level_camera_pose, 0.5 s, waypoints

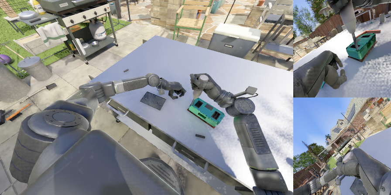R 165 339 343, -100 0 9, 9 -21 97, 0, tips 36 63 103, 20 35 73, 6 33 73, -9 28 70, -21 27 69. L 185 554 416, 37 91 -17, -91 33 -25, 1, tips 18 -35 106, 18 -59 108, 6 -43 74, -10 -40 66, -21 -39 59. Base. Head 36 50. Camera 589, -3 79 61, 100 4 0
R541585336400500509509479597000t500500500i500500500m500500500r500500500l500500500 L546638354537591483409533475001t500500500i500500500m500500500r500500500l500500500 B500500500 E500500

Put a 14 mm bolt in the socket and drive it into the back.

R541584335400499509509479597000t498511494i500509479m499508480r498512480l499513477 Ll500500499
